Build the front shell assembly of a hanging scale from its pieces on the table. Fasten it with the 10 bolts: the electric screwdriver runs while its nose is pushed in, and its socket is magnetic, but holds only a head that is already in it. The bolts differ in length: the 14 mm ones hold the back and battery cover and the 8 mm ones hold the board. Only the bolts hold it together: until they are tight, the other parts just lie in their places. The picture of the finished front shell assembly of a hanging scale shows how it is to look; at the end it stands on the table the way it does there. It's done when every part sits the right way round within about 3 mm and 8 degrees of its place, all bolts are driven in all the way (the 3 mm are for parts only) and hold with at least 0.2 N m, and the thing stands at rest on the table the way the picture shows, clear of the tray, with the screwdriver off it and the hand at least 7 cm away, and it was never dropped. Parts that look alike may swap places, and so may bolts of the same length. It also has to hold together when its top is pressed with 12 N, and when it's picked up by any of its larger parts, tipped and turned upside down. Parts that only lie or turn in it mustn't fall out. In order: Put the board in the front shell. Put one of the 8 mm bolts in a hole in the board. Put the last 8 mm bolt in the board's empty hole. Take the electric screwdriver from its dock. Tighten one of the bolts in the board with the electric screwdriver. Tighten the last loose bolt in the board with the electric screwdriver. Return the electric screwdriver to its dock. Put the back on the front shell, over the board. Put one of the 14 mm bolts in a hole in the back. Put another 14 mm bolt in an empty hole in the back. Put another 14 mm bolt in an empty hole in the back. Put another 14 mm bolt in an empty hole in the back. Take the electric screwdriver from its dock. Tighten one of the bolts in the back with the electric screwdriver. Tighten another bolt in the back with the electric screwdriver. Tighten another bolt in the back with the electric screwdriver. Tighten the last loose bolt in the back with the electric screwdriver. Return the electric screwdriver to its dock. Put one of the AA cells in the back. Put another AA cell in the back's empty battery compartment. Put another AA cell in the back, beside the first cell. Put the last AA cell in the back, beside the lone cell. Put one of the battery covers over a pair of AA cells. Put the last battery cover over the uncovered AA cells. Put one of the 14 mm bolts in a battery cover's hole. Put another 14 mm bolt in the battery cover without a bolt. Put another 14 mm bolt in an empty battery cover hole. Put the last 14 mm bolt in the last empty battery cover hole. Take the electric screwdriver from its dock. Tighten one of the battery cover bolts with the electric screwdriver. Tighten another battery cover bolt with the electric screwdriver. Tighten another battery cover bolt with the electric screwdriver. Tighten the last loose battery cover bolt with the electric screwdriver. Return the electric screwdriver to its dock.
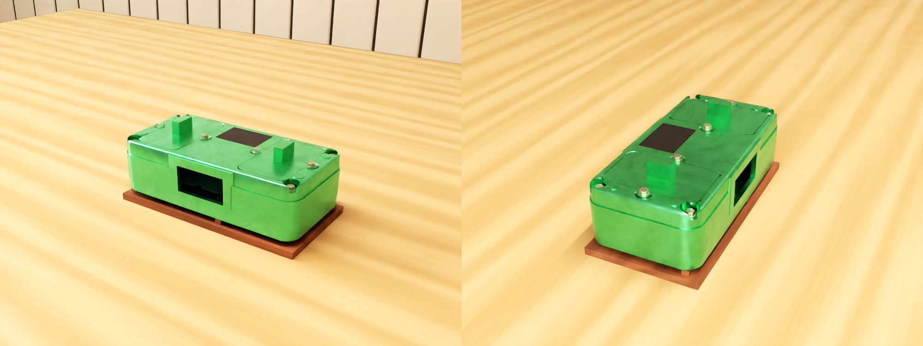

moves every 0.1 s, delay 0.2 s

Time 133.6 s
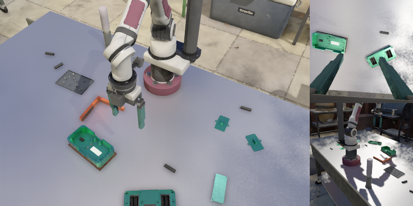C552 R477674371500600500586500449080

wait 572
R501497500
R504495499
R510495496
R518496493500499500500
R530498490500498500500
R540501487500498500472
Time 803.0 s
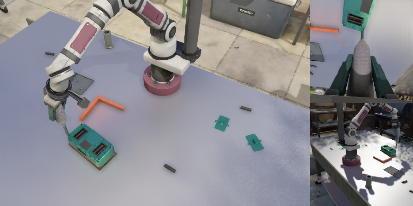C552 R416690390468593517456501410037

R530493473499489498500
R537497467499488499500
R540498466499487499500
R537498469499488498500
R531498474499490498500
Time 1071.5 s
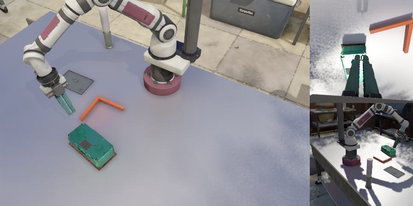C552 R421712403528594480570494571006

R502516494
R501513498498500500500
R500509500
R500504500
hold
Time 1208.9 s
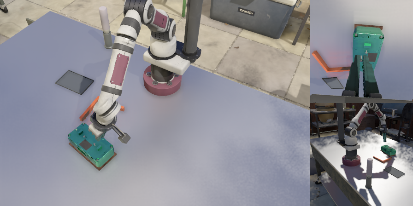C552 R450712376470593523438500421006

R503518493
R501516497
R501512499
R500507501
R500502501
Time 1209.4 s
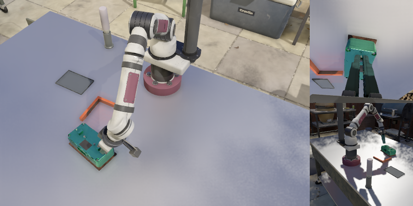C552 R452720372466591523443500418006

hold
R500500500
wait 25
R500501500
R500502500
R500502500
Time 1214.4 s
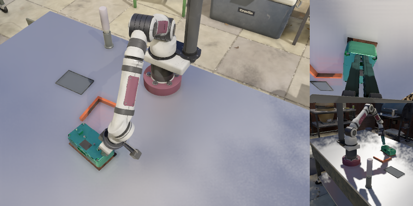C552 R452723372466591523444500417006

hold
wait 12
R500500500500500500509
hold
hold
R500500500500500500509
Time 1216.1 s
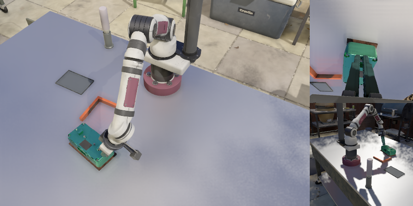C552 R452724372466591523444500417006

R500500500500500500509
hold
hold
R500500500500500500509
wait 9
R500500500500500500514
R500500500500500500504
hold
R500500500500500500497
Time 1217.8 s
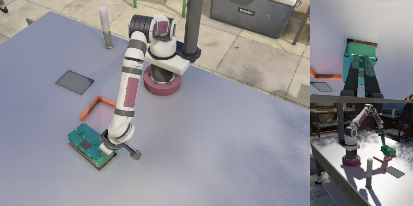C552 R452724372466591523444500417021

hold
hold
hold
R500500500500500500497
hold
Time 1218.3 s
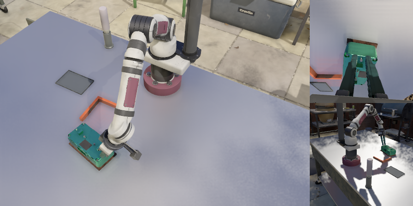C552 R452724372466591523444500417018

hold
R500500500500500500497
hold
R500500500500500500497
hold
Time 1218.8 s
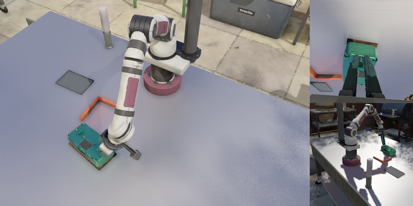C552 R452724372466591523444500417012

R500500500500500500503
hold
hold
hold
hold
hold
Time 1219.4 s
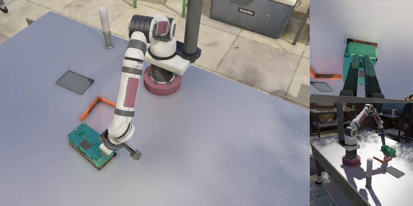C552 R452724372466591523444500417011

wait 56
R500498500
R500495500
R500491500
R500484501500501500500
R499475504499502500500
R496466508499505500500
R493462515498508499500
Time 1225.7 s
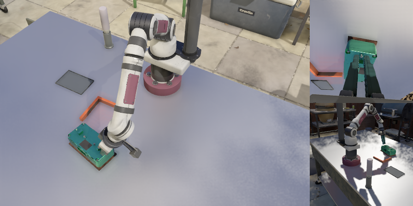C552 R452718372467591523443500418011

R489462525497511499500
R487465534498513499500
R487469539498514498500
R486474543498515498540
R486478546499515499540
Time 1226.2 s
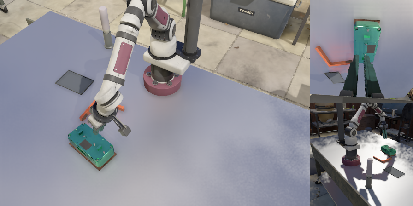C552 R447699385472593523429497429011

R487482549499514499540
R488485550499514499540
R489487550499515499532
R489488551500515499500
R489489551500514499500
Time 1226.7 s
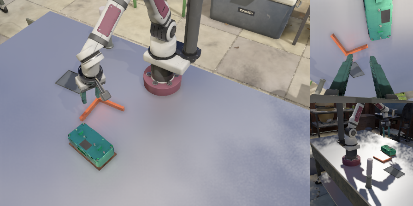C552 R440688410481595524413496450052

R490490551500514499500
R491490551501515499500
R492490551501515499500
R492491552501514499500
R493492553501514499500
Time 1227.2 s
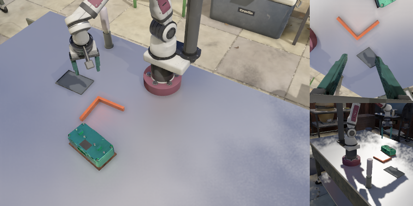C552 R435682438491596525403497475063

R493493553502514499500
R494494553502514499500
R494495553502515499500
R495495553503515499500
R496495554503514499500
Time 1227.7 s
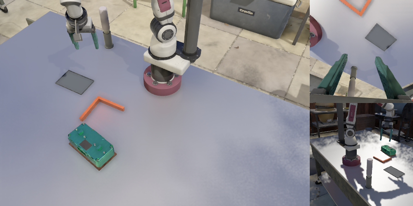C552 R431678466499597525400499501063

R497495554503514499500
R497495554503514499500
R498496553503514500500
R499497554504514500500
R500498554504514499500
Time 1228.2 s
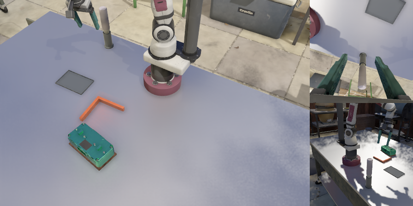C552 R429676494509596526404501527063

R501499552504513499500
R502501548504512499500
R503505541504510499500
R504509533503507499500
R505511524503504500500
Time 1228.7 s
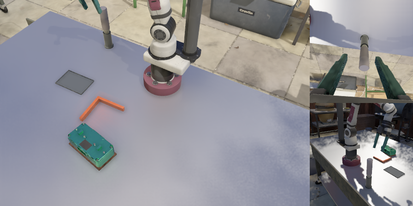C552 R430676521517595527413501550063

R504513516502502500500
R503514510501501500500
R502512506
R502508503
hold
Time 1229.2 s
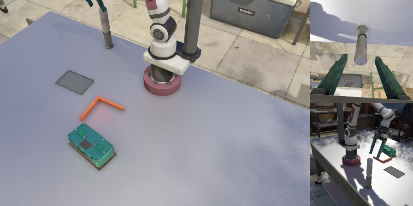C552 R432682531519594528416501555063

R500501500
hold
hold
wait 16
R501503501
R502508503
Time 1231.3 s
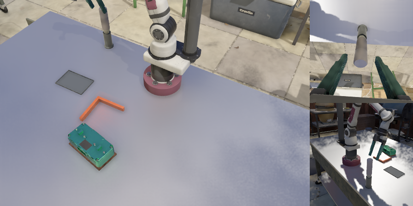C552 R432684531519594528416500555063

R503515505
R504522506
R505527507
R506527508
R505524508
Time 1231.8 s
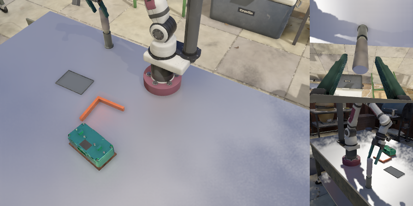C552 R434693534519594528416501555063

R504521506
R504518505
R503515504
R502512504
R502509503
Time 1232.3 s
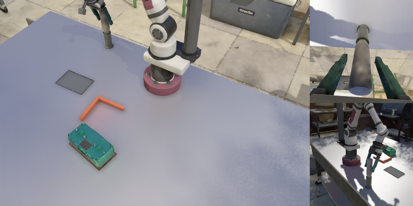C552 R436705537519594528417501555063

R502506502
hold
hold
R500500500500500500460
R500500500500500500460
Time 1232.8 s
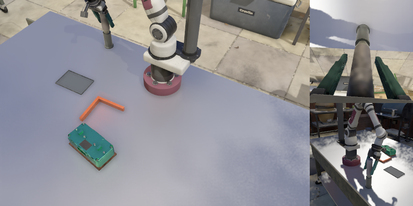C552 R437707538519594528416500555063

R500500500500500500460
R500500500500500500460
R501500499500500500490
R500500499500500500490
R500500499499500500490
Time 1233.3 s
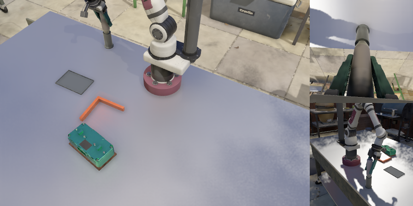C552 R437707539518594529416500555038

hold
hold
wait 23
R500497500
R500491500
R500484500
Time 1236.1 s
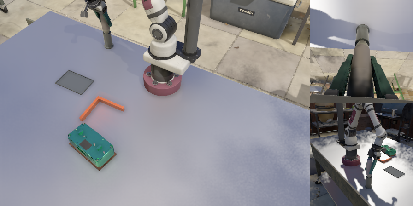C552 R437707539518594528416500555038

R500479500
R500470500
R500460500
R499454496
R497454490500498499500
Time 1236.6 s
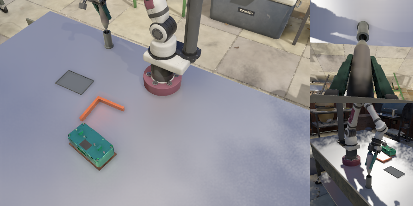C552 R437693538518594528416500555038

R495462476499493499500
R493478460497488500500
R492491450496484500500
R492497446495482500500
R492499445495481500500
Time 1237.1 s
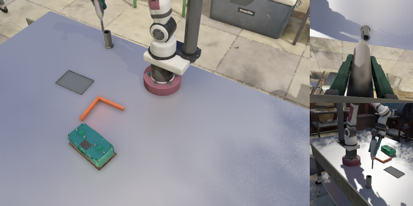C552 R434677522514595528408501540038

R493500446495481500500
R494501446495480501500
R493502445496480501500
R493503445496480501500
R495502445496481501500
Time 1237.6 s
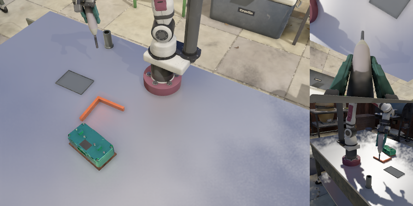C552 R431678493503597525400502505038

R495501445497481501500
R495501445498480501500
R496500445498480501500
R497499445498480501500
R497499445498480501500
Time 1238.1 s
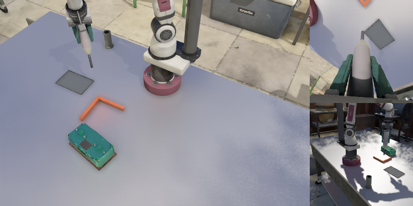C552 R428679464493597522405500469038

R498500445499481501500
R498500445499481502500
R498500445500480502500
R498500445500480502500
R499500445500480502500
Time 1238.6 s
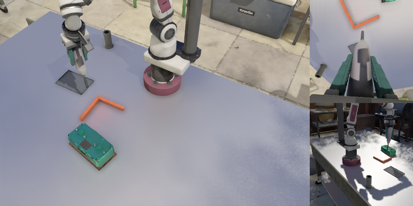C552 R427679434483597519422498437038

R500500445501480502500
R501501444502480502500
R502503447502481503500
R502505451501483503500
R503508459501486502500
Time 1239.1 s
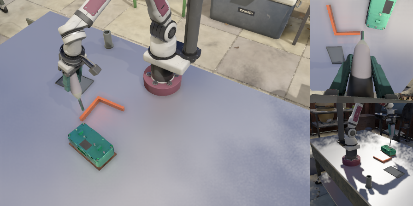C552 R427679405473595515449499414038

R503510469501490501500
R502512479500493501500
R501513487500496501500
R501513493
R500511497
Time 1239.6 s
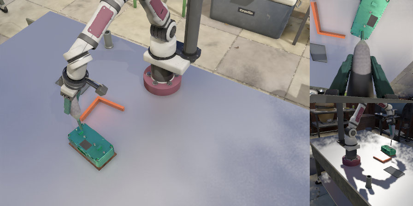C552 R429686390468594512464500407038

R500507499
hold
hold
R500499500
hold
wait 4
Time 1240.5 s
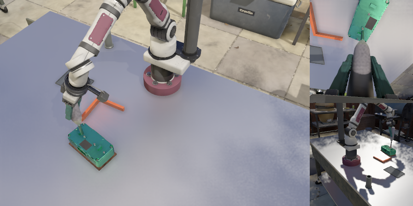C552 R429689390468594512464500407038

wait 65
R501500500
R501502499
R502503499
R502503500
R502503500
R502503499
R501502499
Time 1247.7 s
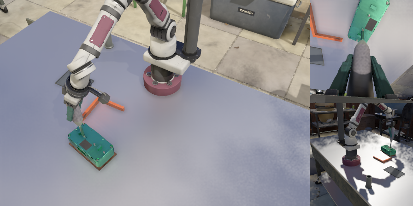C552 R429691390468594512464500407038

R500501500
R501501500
R501501500
R501501501
hold
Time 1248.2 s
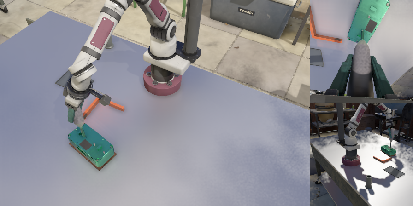C552 R430692389468594512465500407038

R501502501
R501503501
R501504501
R501504501
R501504500
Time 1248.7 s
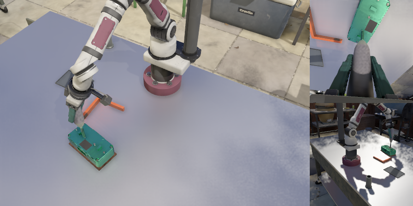C552 R430693390467594512465499407038

hold
hold
R500504501
hold
hold
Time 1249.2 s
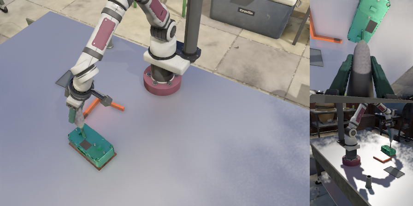C552 R430693389467594512465499406038

R501504501
hold
R501505501
hold
hold
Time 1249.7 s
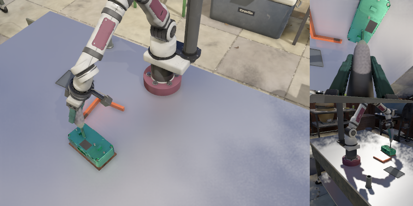C552 R430693389467594512465499406038

R500506501
hold
hold
hold
hold
R500507501
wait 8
R500507501
hold
hold
hold
hold
R500508501
hold
hold
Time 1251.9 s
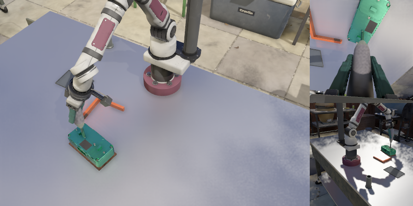C552 R430694389467594512465499406038

hold
hold
hold
R500509501
hold
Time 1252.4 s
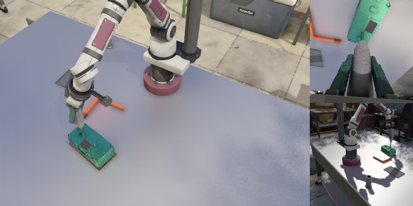C552 R430694389467594512465500406038

R500499500500500500500
hold
R500501500500500499500
hold
hold
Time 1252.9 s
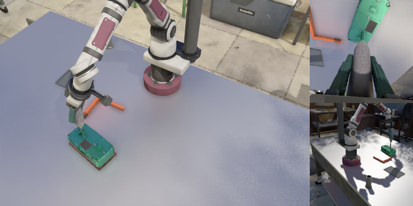C552 R430693389467594512465500406038

hold
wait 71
R500501501
R500499501
R500498501
R500497500
